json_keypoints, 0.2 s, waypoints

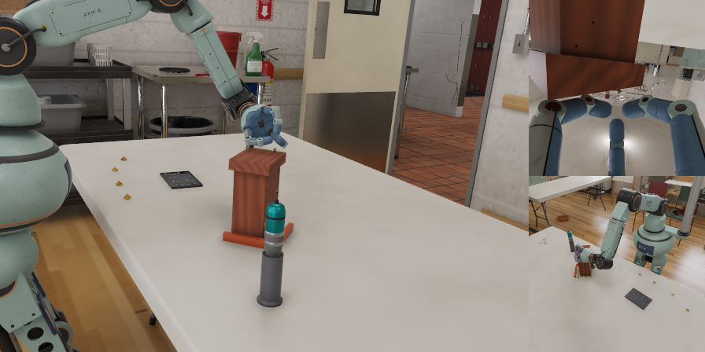R 531 -264 228, -10 -98 -16, 91 -16 38, 15, tips 0 -16 133, 13 8 132, -13 7 132. Base. Camera -101 -1245 494, 50 81 -29, 86 -51 6
{"arm": {"points": [543.9, -146.5, 247.5, 515.5, -261.6, 221.7, 547.1, -267.1, 234.8], "thumb": [0.0, -15.6, 132.9], "index": [13.3, 7.9, 132.4], "middle": [-13.0, 7.4, 132.2]}, "base": [0.0, 0.0, 0.000]}

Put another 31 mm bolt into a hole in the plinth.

{"arm": {"points": [545.1, -137.6, 257.3, 516.4, -252.6, 231.9, 547.6, -258.2, 244.6], "thumb": [0.0, -15.6, 132.4], "index": [13.0, 7.1, 132.6], "middle": [-12.6, 7.3, 131.9]}, "base": [0.0, 0.4, 0.000]}
